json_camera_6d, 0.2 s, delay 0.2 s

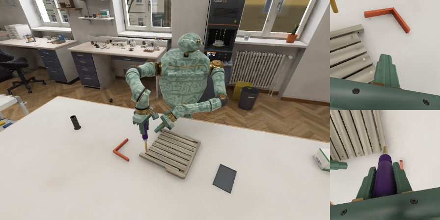R -106 104 824, 0 81 58, -45 52 -72, 30. L -57 137 1048, -76 65 8, -39 -54 75, 0. Base. Camera 823, 0 -81 -58
{"right": {"position": [-0.106, 0.104, 0.824], "rotation": [0.892, 0.265, -0.367, -0.452, 0.521, -0.724], "gripper": 0.030}, "left": {"position": [-0.057, 0.137, 1.048], "rotation": [-0.527, -0.537, -0.659, -0.387, -0.539, 0.748], "gripper": 0.000}, "base": [0.000, 0.000, 0.000]}

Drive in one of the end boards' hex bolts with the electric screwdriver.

{"right": {"position": [-0.107, 0.102, 0.823], "rotation": [0.892, 0.265, -0.367, -0.453, 0.520, -0.724], "gripper": 0.020}, "left": {"position": [-0.057, 0.136, 1.049], "rotation": [-0.527, -0.538, -0.658, -0.385, -0.539, 0.749], "gripper": 0.000}, "base": [0.025, 0.069, 0.140]}
